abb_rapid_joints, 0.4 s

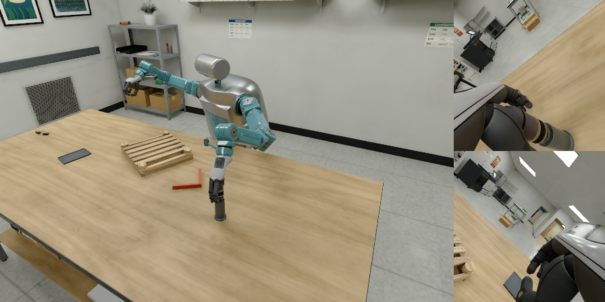R joints 122 82 -70 118 86 -58 22, 573 -320 263, 40 14 -90, 85 31 43, 1, tips 18 35 106, 19 58 107, 6 44 74. L joints 91 60 -36 68 47 -90 26, 635 582 128, -6 -1 -100, -82 -58 5, 84, tips 15 3 124, 24 -96 125, 7 -97 125. Torso joints 103. Base. Camera 1131 1242 761, -55 -67 -49, -77 64 -2
T_ROB_R: MoveAbsJ [122.2,81.6,-70.3,118.2,85.8,-58.3,22.5], vmax, fine, tool0;
T_ROB_R: g_MoveTo 0.6;
T_ROB_R: Set_thumb [17.7,35.4,106.1];
T_ROB_R: Set_index [18.6,58.4,107.5];
T_ROB_R: Set_middle [6.4,43.6,74.1];
T_ROB_L: MoveAbsJ [90.6,60.1,-35.9,67.5,46.6,-89.5,26.1], vmax, fine, tool0;
T_ROB_L: g_MoveTo 84.0;
T_ROB_L: Set_thumb [14.8,2.8,124.1];
T_ROB_L: Set_index [24.1,-95.6,125.2];
T_ROB_L: Set_middle [6.5,-96.6,125.2];
Set_torso [102.7];
Set_base [0.0,0.0,0.0];

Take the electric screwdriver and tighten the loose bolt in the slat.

T_ROB_R: g_MoveTo 0.8;
T_ROB_R: Set_index [18.6,58.4,107.4];
T_ROB_R: Set_middle [6.4,44.0,74.3];
T_ROB_L: MoveAbsJ [88.8,60.4,-35.8,67.9,46.8,-88.3,26.8], vmax, fine, tool0;
T_ROB_L: g_MoveTo 84.1;
T_ROB_L: Set_index [24.1,-95.8,125.2];
T_ROB_L: Set_middle [6.5,-96.8,125.2];
